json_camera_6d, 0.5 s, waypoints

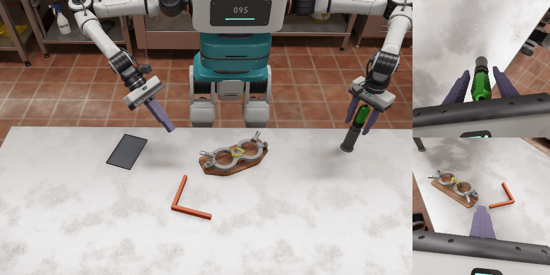R -119 -32 1147, 58 79 19, -62 59 -52, 0. L 524 -43 1202, 0 67 74, -61 -59 54, 60. Base. Camera 984, 0 -67 -74
{"right": {"position": [-0.119, -0.032, 1.147], "rotation": [0.523, -0.184, -0.832, -0.622, 0.586, -0.520], "gripper": 0.000}, "left": {"position": [0.524, -0.043, 1.202], "rotation": [-0.793, 0.451, -0.409, -0.609, -0.585, 0.535], "gripper": 0.060}, "base": [0.000, 0.000, 0.000]}

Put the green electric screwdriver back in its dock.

{"right": {"position": [-0.119, -0.032, 1.147], "rotation": [0.523, -0.183, -0.832, -0.622, 0.586, -0.520], "gripper": 0.000}, "left": {"position": [0.526, -0.092, 1.148], "rotation": [-0.793, 0.451, -0.409, -0.609, -0.585, 0.535], "gripper": 0.060}, "base": [0.000, 0.000, 0.000]}
